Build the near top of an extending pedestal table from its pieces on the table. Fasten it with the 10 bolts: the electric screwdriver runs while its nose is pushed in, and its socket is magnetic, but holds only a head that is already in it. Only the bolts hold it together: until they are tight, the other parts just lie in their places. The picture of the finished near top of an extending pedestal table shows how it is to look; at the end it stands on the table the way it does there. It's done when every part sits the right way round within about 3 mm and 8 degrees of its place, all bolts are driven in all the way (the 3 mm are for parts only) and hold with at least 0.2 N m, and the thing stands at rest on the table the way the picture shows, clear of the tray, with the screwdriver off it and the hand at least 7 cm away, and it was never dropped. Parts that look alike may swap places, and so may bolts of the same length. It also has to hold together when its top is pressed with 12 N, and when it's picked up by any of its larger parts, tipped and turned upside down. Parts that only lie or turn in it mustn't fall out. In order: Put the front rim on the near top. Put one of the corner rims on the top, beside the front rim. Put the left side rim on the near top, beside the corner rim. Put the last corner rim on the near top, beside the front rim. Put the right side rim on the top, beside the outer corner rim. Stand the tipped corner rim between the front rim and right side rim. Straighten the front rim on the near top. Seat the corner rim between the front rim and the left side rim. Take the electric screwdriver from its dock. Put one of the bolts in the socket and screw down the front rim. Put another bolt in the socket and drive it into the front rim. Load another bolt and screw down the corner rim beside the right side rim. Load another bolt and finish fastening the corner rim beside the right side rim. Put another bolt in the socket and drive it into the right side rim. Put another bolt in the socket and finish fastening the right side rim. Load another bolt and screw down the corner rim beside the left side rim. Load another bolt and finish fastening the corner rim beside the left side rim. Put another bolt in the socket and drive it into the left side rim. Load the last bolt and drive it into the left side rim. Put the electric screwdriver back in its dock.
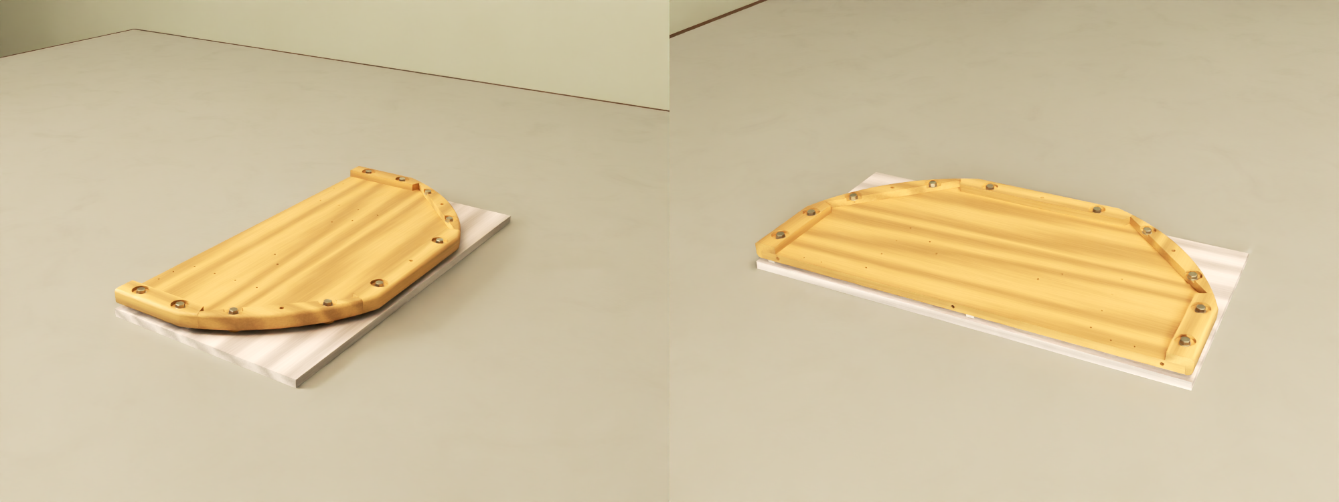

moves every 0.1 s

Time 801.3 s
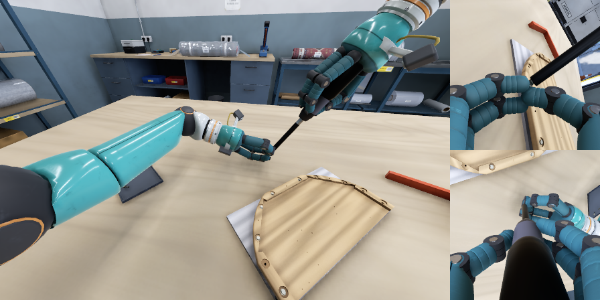C536 R541528321454588506417459462018t500483644i512519646m488517646e603477251 L526560322593532482512426434000t500505628i512496630m488496630e441532265 E512536

R498499500518463497500
R498499500518463497500
R499500500516469497500
R499499500512476498500
R499499500504492499500
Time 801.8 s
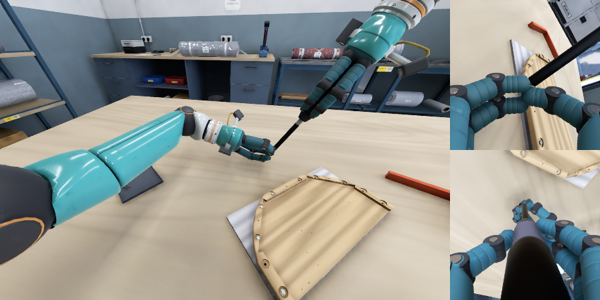C536 R541528321455589505450480416018t500483644i512519646m488517646e601478252 L526560322593531482512426434000t500505628i512496630m488496630e441532265 E512536

R500500500494511501500
R500500500488524503500e501496500 Lt500498499
R501501500485530503500
R501500500483533503500
R500501500483534503500
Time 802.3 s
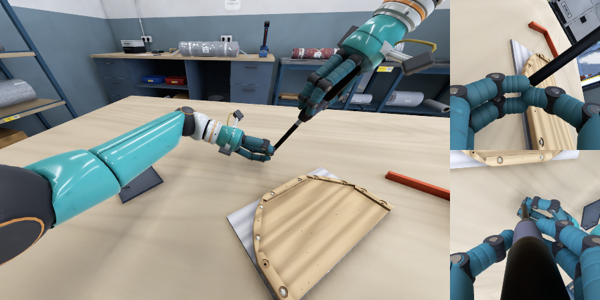C536 R541528321454589506419461457018t500483644i512519646m488517646e602477251 L526560322593531482512426434000t500505629i512496630m488496630e441532265 E512536

R500501499484531503500 L500500500
R501500499486527503500 Li500502499
R501500499491518502500
hold
hold
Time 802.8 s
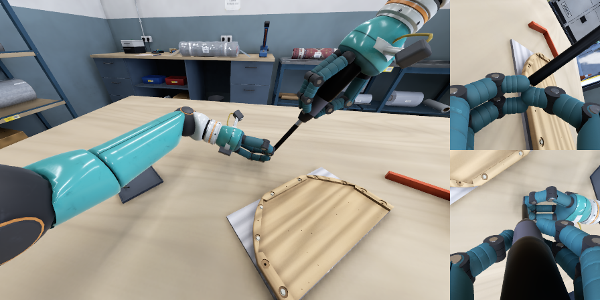C536 R541529321453588507412454494018t500483644i512519646m488517646e603477250 L526560322593531482512426434000t500505629i512496630m488496630e441532265 E512536

R499500500
Re500496501
hold
hold
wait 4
Lt500500499i500500499m500499500
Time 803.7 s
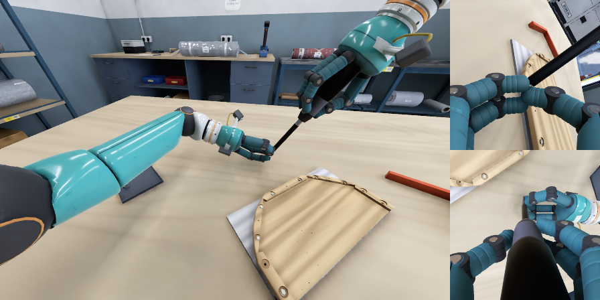C536 R541529321453588507412454493018t500483644i512519646m488517646e603476251 L526560322593531482512426434000t500505629i512496630m488496630e441532265 E512536

Lt500504501i500496500m500496501
Lt500508501i500492500m500492501
Lt500509502i500492501m500492501
Lt500508501i500494500
Lt500506500
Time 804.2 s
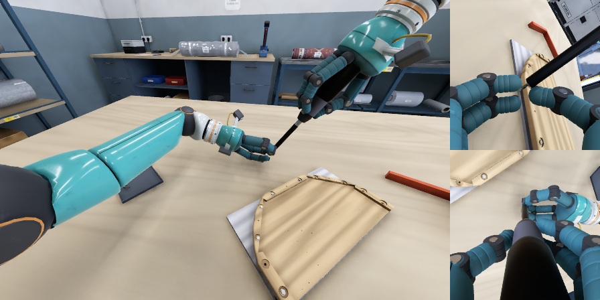C536 R541529321453588507412454493018t500483644i512519646m488517646e603476251 L526560322593531482512426434007t500512630i512489630m488489631e441532265 E512536

Lt500504500i500499500
Lt500501500i500499500m500498500
Li500498500m500498500
hold
R501497500
R502496499
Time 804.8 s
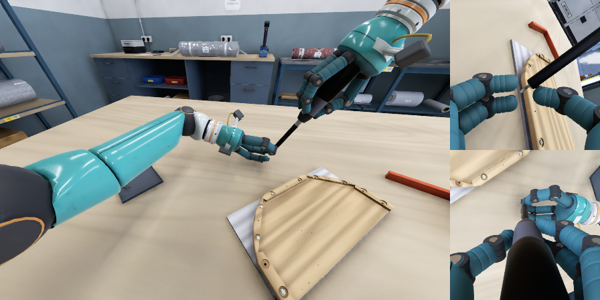C536 R541529321453588506412453493018t500483644i512519646m488517646e603476251 L526560322593531482512426434014t500516630i512485630m488486631e441532265 E512536

R503494499
R503492499
R503492500
R502494499
R502497499
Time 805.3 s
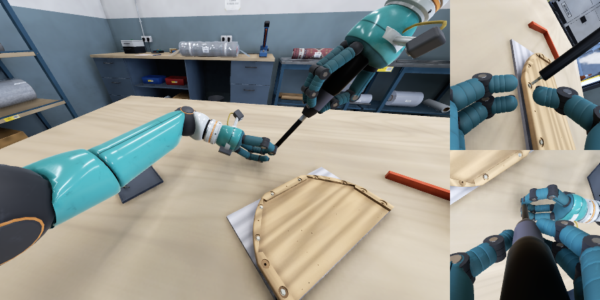C536 R542526320453588507412453493018t500483644i512519646m488517646e604474250 L526560322593531482512426434014t500516630i512485630m488485631e441532265 E512536

R501498500m500478490
hold
hold
hold
hold
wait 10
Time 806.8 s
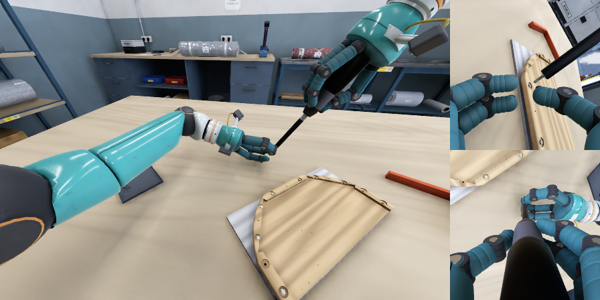C536 R543525321453588507412453493018t500483644i512519646m488517646e604474250 L526560322593531482512426434014t500516630i512485630m488485631e441532265 E512536

hold
hold
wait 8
R500498499
R502494498 L495498500
R503490496500501499500 L488495500t500501500i500499500m500498500
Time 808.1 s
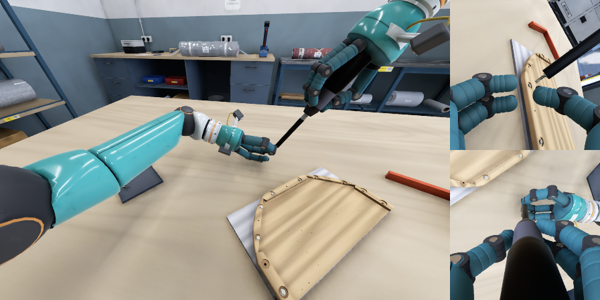C536 R543525320453588506412453493018t500483644i512519646m488517646e604474250 L526560322593531482512426434014t500516630i512485630m488485631e440532265 E512536

R495492485499502496500 L479490498502501499500
R485496473497503493500 L473486492505502498500t500504500i500496500m500496500
R478498465496505491500 L473482480510504497500t500504500i500496500m500496500
R475499461497506490500 L477479469514506496500
R474500460497505490500e496485504 L479478464516506496500t500506500i500494500m500494500
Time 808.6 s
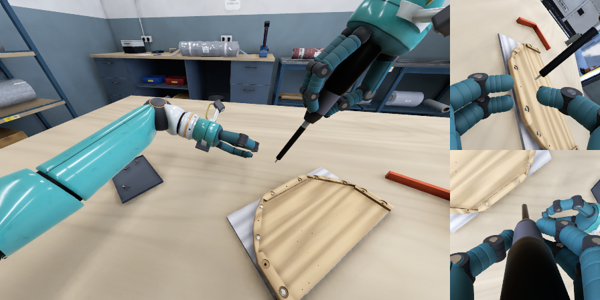C536 R536522308464593506407464501018t500483644i512519646m488517646e606468248 L513552316594531482507434425021t500520630i512482630m488482631e429539256 E512536

R474501461496505490500 L479478463516506495500t500503500i500497500m500497500
R473500459496506489500 L477477464516506495500t500507500i500492500m500493500
R473500457497506489500 L476476464516506495500t500502500i500497500m500498499
R474501457498506490500 L477475464517507495500t500508500i500492500m500492499
R475504458497506490500 L480476464516507495500t500502500i500498500m500498500
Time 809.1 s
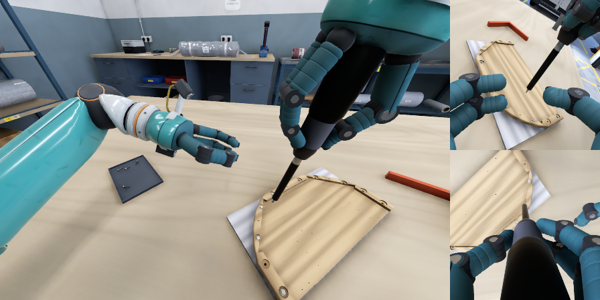C536 R520524282486599504402485514018t500483644i512519646m488517646e599463255 L500538294594528481493464407035t500526629i512474631m488475630e416545241 E512536

R476505461497506490500 L481476463516506495500t500508503i500491504m500490504
R477506467498505491500e467495521 L481476462516506494500t500502501i500498500m500498500e486504473
R483512477499503494500 L482478463516506495500t500506504i500491507m500490507
R492517487499502497500 L486480466514505495500t500506504m500494505
R498515494 L497487475510504496500t500508507i500493507m500493507
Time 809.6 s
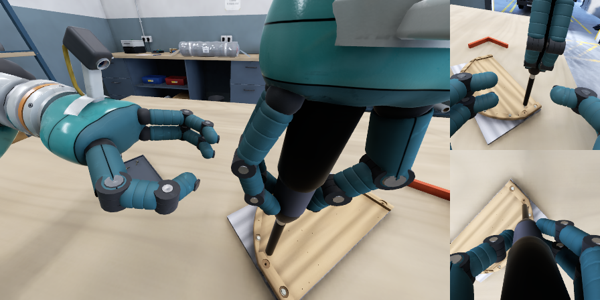C536 R511530267500600501402500522018t500483644i512519646m488517646e585463264 L490526274595526480481494402053t500534633i512464637m488464636e407547227 E512536

R500510498 L507495484505503498500
R501504500500500500500 L510499492502501499500
L508500496
L504501499
hold
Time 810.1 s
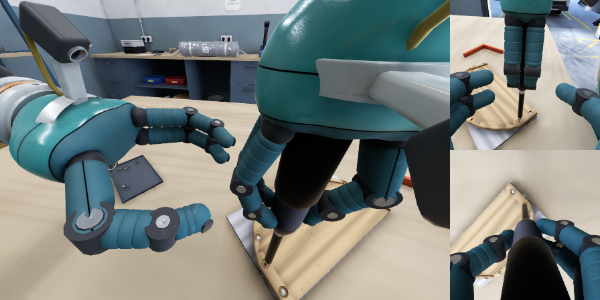C536 R511533267500600501402500522018t500483644i512519646m488517646e585465264 L493524270595525480479500402062t500540639i512461640m488461640e408547224 E512536

hold
hold
hold
hold
hold
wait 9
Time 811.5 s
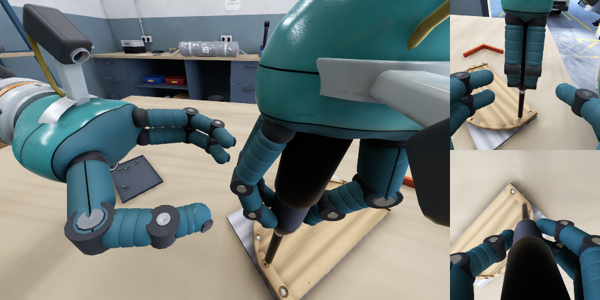C536 R511532267500600501402500522018t500483644i512519646m488517646e585465264 L493524270595525480479500402062t500540638i512461640m488461640e408547224 E512536

hold
hold
hold
hold
hold
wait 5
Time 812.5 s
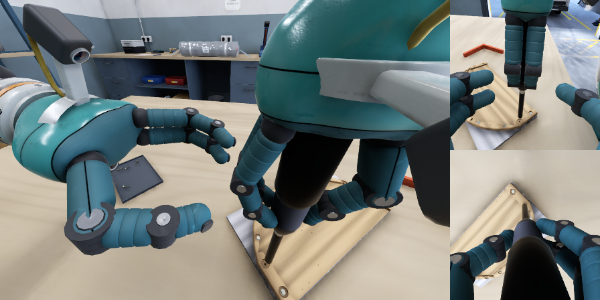C536 R511532267500600501402500522018t500483644i512519646m488517646e585465264 L493524270595525480479500402062t500540638i512461640m488461640e408547224 E512536

hold
hold
hold
hold
hold
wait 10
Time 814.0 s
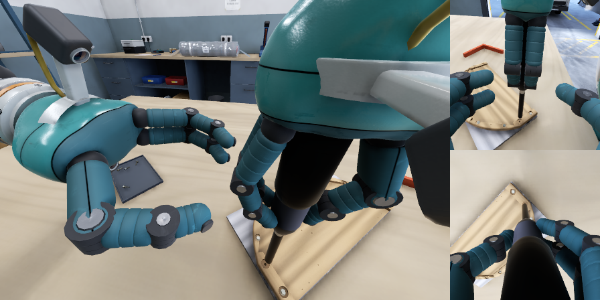C536 R511532267500600501402500522018t500483644i512519646m488517646e585465264 L493524270595525480479500402062t500540638i512461640m488461640e408547224 E512536

hold
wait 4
R500500500
R499501500
R499501500
R499502500
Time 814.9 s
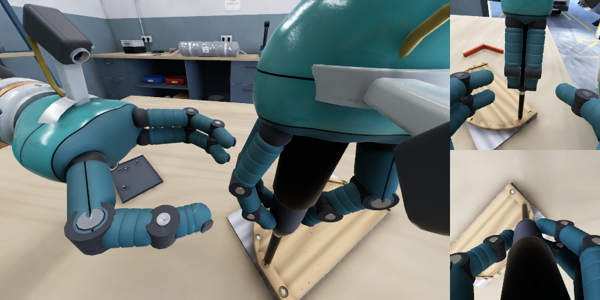C536 R510533267500600501402500522018t500483644i512519646m488517646e585465264 L493524270595525480479500402062t500540638i512461640m488461640e408547224 E512536

R499502500
R500503500
R500502500
hold
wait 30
R500500500
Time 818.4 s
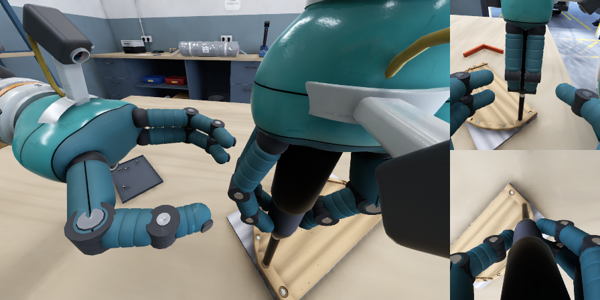C536 R510534267500600501402500522018t500483644i512519646m488517646e584466264 L493524270595525480479500402062t500540638i512461640m488461640e408547224 E512536

hold
R500501500
hold
R499500500
R499500500
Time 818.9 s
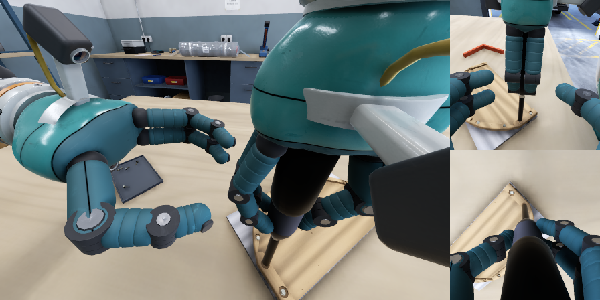C536 R510535267500600501402500522018t500483644i512519646m488517646e584466264 L493524270595525480479500402062t500540638i512461640m488461640e408547224 E512536

R500501500
hold
hold
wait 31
R500500500
R500501500
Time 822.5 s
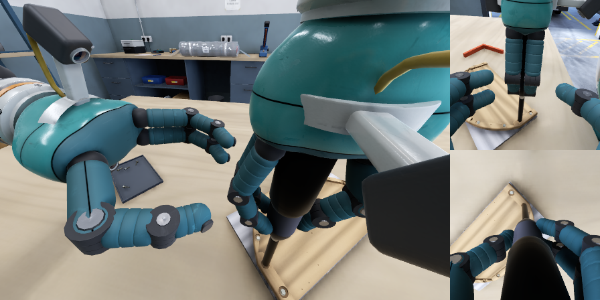C536 R510536267500600501402500522018t500483644i512519646m488517646e584467264 L493524270595525480479500402062t500540638i512461640m488461640e408547224 E512536

R500501500
R500501500
R500501500
R500501500
hold
R500500500
hold
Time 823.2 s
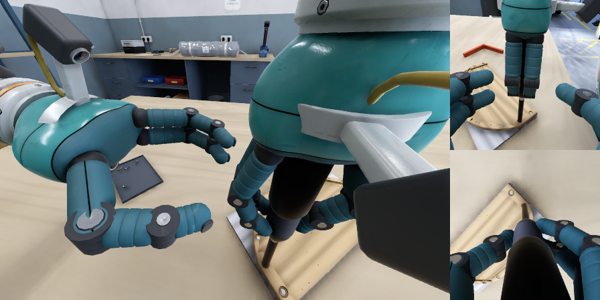C536 R510537267500600501402500522018t500483644i512519646m488517646e584467264 L493525270595525480479500402062t500540638i512461640m488461640e408547224 E512536

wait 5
Rt500526487i500474488
R500501500t500522490i500478490m500482492 L504500499500500499500
Rt500518492i500480492m500485493 L509501498499500497500
Rt500516494i500482493m500486495 L516503496499500494500e516505491
Rt500515494i500483493m500488495 L521503495499500492500t500499499i500501499m500501499
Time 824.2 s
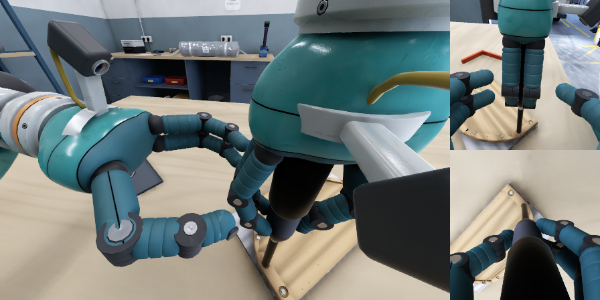C536 R510537267500600501402500522019t500482645i512519646m488517646e584467264 L498525268596518479479500402062t500540638i512461640m488461640e412549222 E512536

Rt500514495i500484494m500489496 L525504495498500492500
L526504495498500491500t500498498i500502497m500502497
Rt500513495i500485494m500490496 L523504495498500492500t500495494i500505493m500505493
L518503495499500493500t500494493i500507492
Rt500513496i500486495 L513502497499500495500t500492494i500504494m500504494
